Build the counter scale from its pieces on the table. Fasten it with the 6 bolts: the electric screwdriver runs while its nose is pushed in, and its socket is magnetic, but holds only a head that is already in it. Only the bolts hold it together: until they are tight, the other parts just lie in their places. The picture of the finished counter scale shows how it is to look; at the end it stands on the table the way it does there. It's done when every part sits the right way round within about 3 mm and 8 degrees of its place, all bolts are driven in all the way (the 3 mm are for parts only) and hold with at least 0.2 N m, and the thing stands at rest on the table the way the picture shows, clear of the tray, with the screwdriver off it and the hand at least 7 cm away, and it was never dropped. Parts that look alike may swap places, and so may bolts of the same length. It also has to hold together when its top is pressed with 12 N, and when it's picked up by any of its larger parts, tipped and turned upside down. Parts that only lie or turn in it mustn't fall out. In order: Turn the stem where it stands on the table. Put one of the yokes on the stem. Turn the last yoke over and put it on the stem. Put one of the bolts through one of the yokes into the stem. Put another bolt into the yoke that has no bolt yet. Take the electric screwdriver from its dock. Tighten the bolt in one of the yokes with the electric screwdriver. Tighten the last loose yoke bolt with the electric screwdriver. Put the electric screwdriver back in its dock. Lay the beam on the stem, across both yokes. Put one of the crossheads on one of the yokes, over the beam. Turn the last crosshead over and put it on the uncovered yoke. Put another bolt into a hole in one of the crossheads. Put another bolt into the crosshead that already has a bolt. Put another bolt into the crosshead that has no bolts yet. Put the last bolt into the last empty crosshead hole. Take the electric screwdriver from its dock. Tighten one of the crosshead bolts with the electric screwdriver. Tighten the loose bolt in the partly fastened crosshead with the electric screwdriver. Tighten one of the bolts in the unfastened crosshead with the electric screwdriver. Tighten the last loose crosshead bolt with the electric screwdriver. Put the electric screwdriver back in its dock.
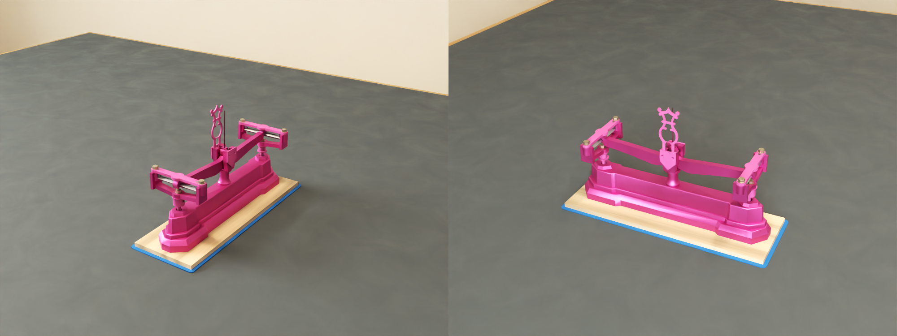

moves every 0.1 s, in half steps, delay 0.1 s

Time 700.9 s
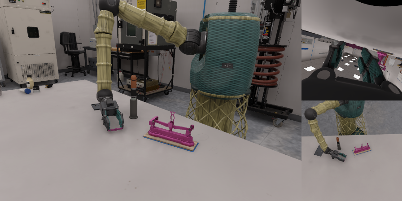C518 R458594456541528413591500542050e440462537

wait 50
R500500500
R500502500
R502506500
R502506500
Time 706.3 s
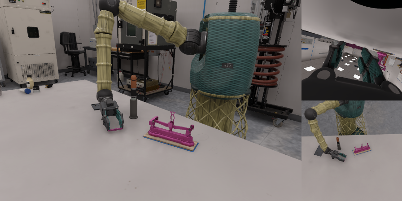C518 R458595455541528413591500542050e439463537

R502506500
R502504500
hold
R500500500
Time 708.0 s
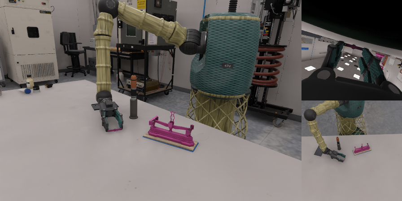C518 R456597458541528413591500542076e438464539

R500498506
R498498507
R498496507
R499494504
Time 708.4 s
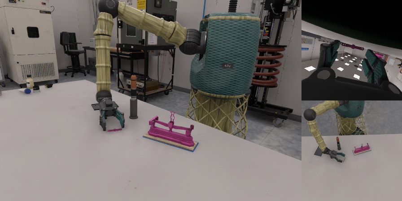C518 R456597460541528413591500542074e438464540

R501488504
R500482506
R498476507
R498476507
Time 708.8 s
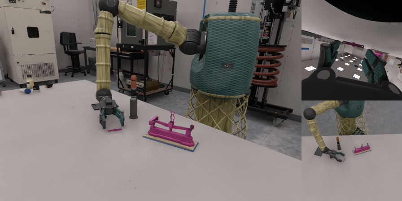C518 R455594462541528413591500542074e439460541

R500480506
R501486504
R500490502
hold
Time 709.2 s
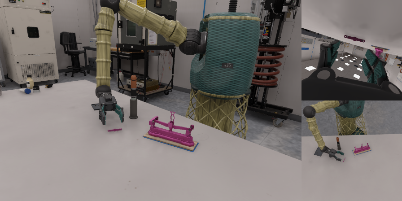C518 R455590463541528413591500542074e440457541

hold
hold
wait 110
R501498498500500502500
R504496493506502507500
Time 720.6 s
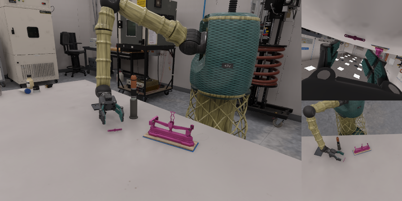C518 R455590463541528413591500542074e440457541

R505494488512504514500e526462471
R508492483522506523500
R511492479531506533500
R510490481541508539500e581406436
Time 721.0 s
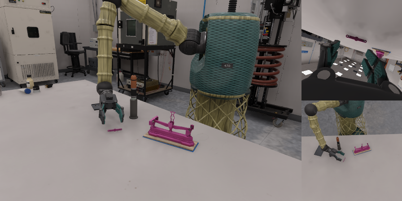C518 R456589460533543416592507540074e450444532

R507492486547510540500e575412462
R504494491549512539500e565424481
R501498498549512537504e573434463
R502500500545510530500e591444427
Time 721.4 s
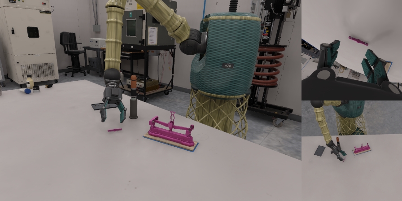C518 R457588457509576435590521538074e465427524

R503498495539510523500
R503498497538510521500
R503500497543512522500
R500500498548512525500
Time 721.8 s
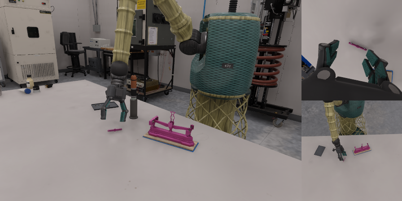C518 R457588457490591461589526538078e490420502

R501500498552512526500
R501500498556514525500
R501500496559514522500e551530440
R501502496561512520500
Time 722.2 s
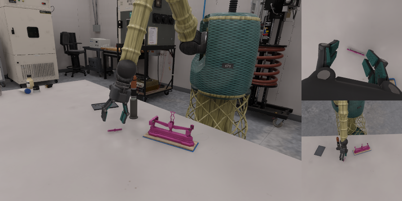C518 R457588457470595501587527540078e508423487

R504504493564510515500
R507504488565510510500e509574436
R507508486559508506500
R507514486555508498500
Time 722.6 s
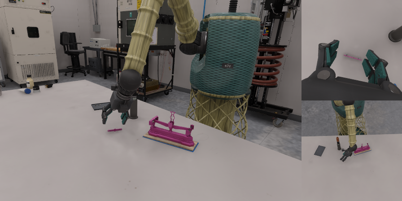C518 R458589455463581545588516544078e511437474

R506518490542506496500
R503522495530504495500e494564467
R500518500516504498500
R500512502506502500500
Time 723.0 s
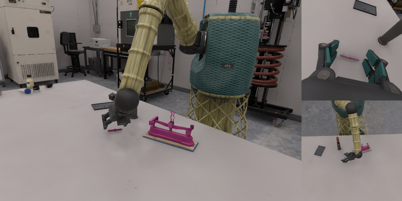C518 R459593453468566568590500543078e509451466

R499506502
hold
hold
hold
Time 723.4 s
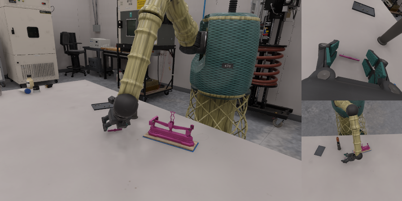C518 R459594454468565569590500543078e509452466

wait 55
R500500502
hold
R499502504
R498506509
R498508509
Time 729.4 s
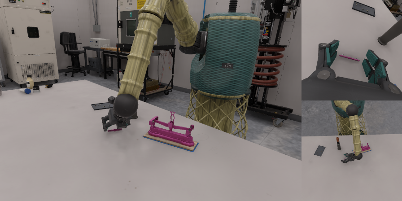C518 R458594454468565569590500543078e508452466

R498508507
R498506507
hold
R500500502
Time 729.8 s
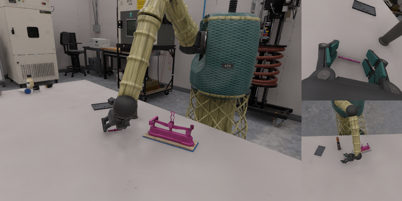C518 R458596456468565569590500543078e507453466

R500500500500500500484
hold
hold
R502498501
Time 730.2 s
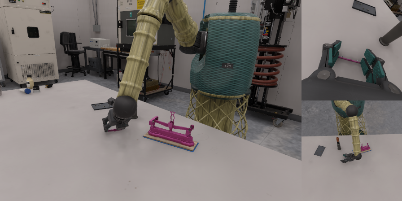C518 R458596456468565569590500543067e507453466

hold
R500498500500500500494
hold
hold
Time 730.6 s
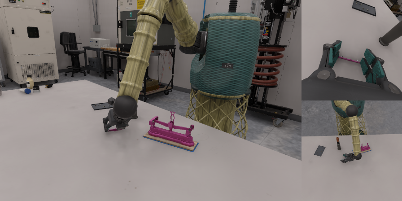C518 R458596456468565569590500543067e507453466

R502498500
R504492499
R502486501
R500482502
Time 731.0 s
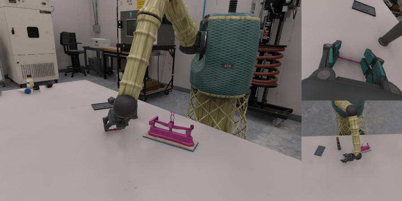C518 R458595456468565569590500543067e508452466

R500480502
R500480500
R500486500
R500492500
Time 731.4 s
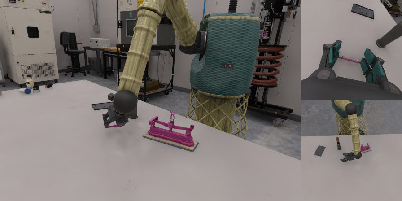C518 R458591456468565569590500543067e507449468

hold
hold
hold
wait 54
R503498497e507498496
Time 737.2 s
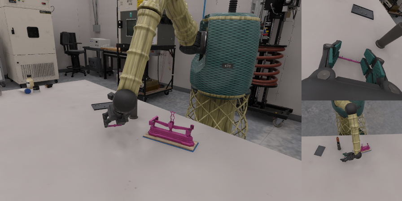C518 R458591456468565569590500543067e507449468

R510492491497504503500
R519484485493510506500
R533472477488516511500e496476517
R547462467484524518500e494466524
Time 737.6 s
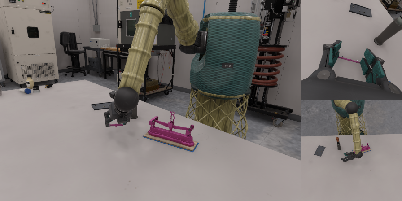C518 R462587453469567568593507536067e509446469

R562454460481532521500e500462523
R574452457480538526500e498464523
R576454458480542528500e501468520
R575458462481544530500e497474519
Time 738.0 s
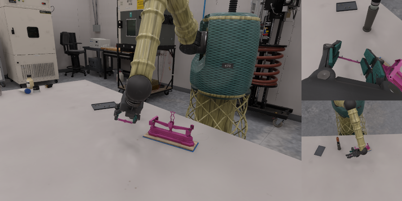C518 R477577444474572564596529507067e510437474

R578462464481544532500e496478517
R578464466481544532500e503480514
R577466468480544534500e515480509
R576470473480544536500e522480505
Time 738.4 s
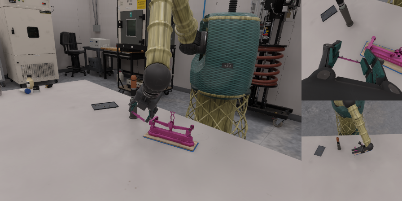C518 R494569436476575561581550470067e511432477

R575474477478544536500e522482505
R573480477478542536500e539480498
R569486480476540537500e542482496
R568492483476538537500e552484493
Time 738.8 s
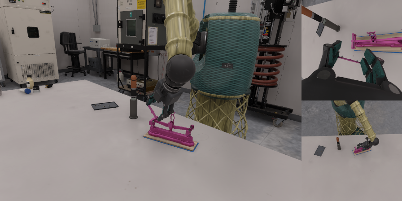C518 R510565431473578556550561439067e519428477

R564496486474538537500e552486493
R563498488472536538500e562486493
R560502491472536538500e574484492
R560508493471534538500e570490493
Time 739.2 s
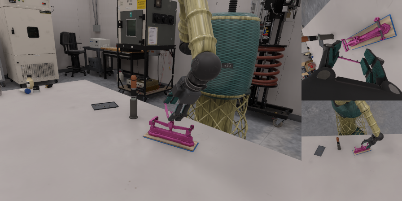C518 R524565429464580549512555418067e534425475

R559512495466532537500
R557520498466532536500e584496491
R555526498464530536500e557506488
R549534498463528534500e566514485
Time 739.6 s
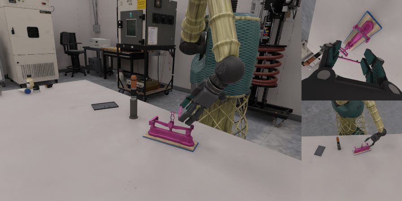C518 R537569428452579537478530407067e550424473

R539544500465524532500e578520482
R533546502471518526500e563528480
R523542502480512518500
R510532499488506509500
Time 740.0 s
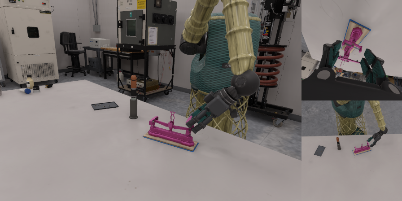C518 R544579428441576528461504408067e565430469

R504520501495502503500
R502510501
R500504502
hold
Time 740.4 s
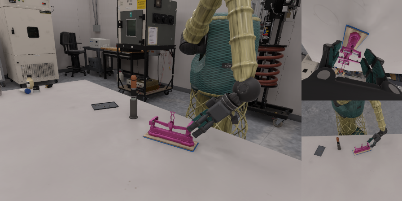C518 R545582428440576527460501408067e568432468

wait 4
R500500500499500502500
hold
R502500501500500500500
hold
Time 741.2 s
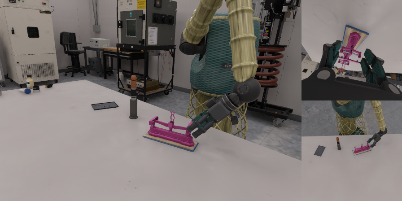C518 R545582428440575526460500408067e569432468

hold
R500498500
hold
hold
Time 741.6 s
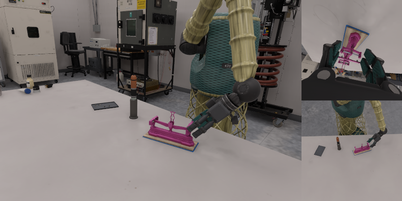C518 R545582428440576527460500408067e568432468

R500500500
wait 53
R500500500
R500502500
R502504500
R502506500498500499500
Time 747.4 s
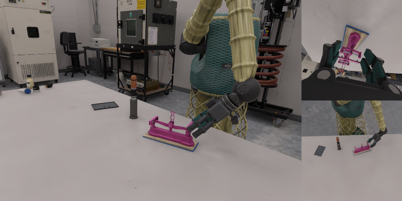C518 R545582428440576527460500408067e569432468

R500506500
R500504500
hold
hold
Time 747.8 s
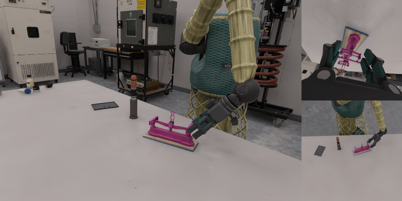C518 R545583428441576526460500408067e569432468

hold
hold
hold
hold
R500500500
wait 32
R500500500496500501500
R500502500495500503500
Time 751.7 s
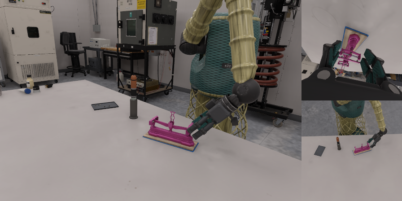C518 R545583428440576525460498408067e569432468

R500502500495500503500
R500502498495500503500
R500502498
R500504498
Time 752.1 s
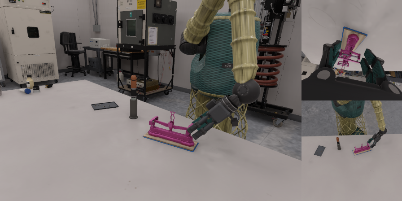C518 R545584428439576523460495409067e572432468

R500504500
hold
R500502500500498498500
R500502502501498498500
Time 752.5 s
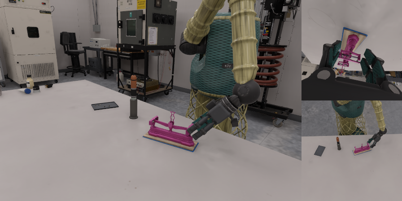C518 R545584428439576523460495409067e572433468

R500502502505500497500
R500502502507500496500
R500502500
R500502500502500500500
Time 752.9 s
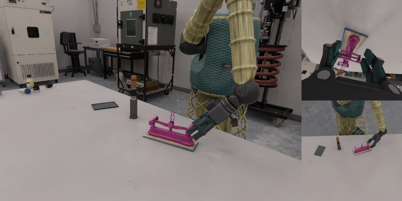C518 R545584428440576525460499408067e569433467

hold
hold
hold
hold
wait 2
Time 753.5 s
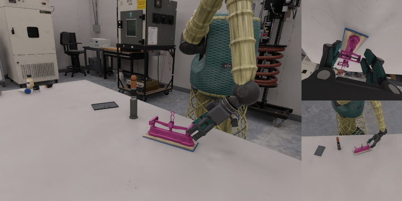C518 R545585428440576526460500408067e569434467

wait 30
R500500500500500500514
R500500500500500500511
hold
hold
hold
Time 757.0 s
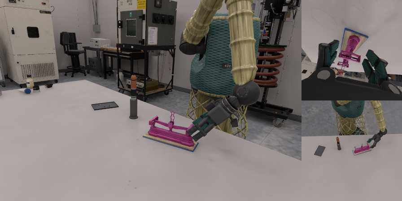C518 R545585428440576526460500408078e569434467

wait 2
R502498500
R504494499
R506488499
R509480496
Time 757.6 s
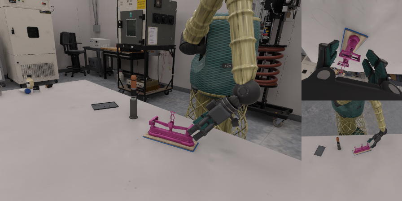C518 R546583428440576526460500408078e569433468

R511474495
R511472495
R510476498
R508484498
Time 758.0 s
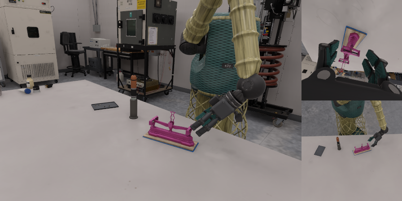C518 R548578427440576526460500408078e569429470

hold
R500498500
hold
hold
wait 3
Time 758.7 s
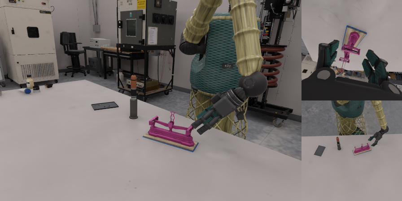C518 R548577427440576526460500408078e569429471

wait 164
R495496505500500498500
R486492512501500498500
R468486520503498495500
R450480531502496493500
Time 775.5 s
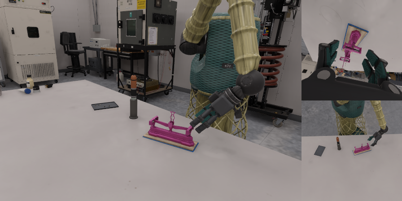C518 R545575429442577526461502408078e565426472

R432476540502494491500
R420476543501492489500
R414480542499490490500
R407484540496490491500
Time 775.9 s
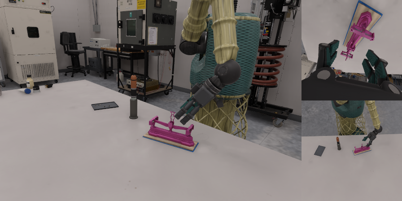C518 R528570438446581523467505406078e551417480

R406488536494490493500
R407492534492488494493
R406496534491486496500
R406498534491484496489
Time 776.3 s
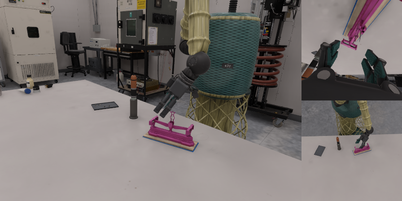C518 R506569446449585513476501403071e539410488

R406502534491484496500
R404504535491482496491
R404506537493480496500
R409506540495480495491
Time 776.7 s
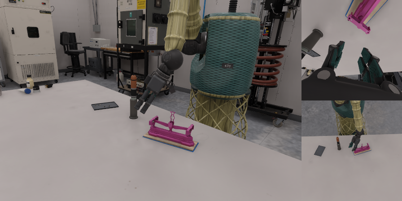C518 R485570453452588501489495401053e531408493

R410510543494480493500e464500513
R411516547496480493491
R416520552498480490500
R420522557501478489491
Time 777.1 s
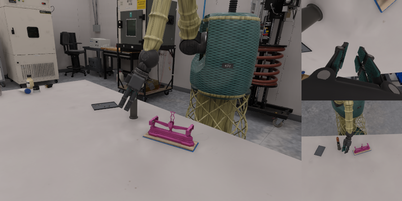C518 R465574464458591492504493400032e517408498

R423520563503478487500e383506569
R428518566504480484491e406508561
R435518570506482482500
R440518573505484480500
